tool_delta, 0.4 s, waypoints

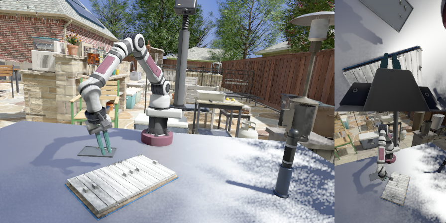R -207 326 733, 15 95 28, 84 -27 48, 11. Camera 396, 2 21 98, 100 -7 0

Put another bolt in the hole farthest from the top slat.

R538502499483488452500
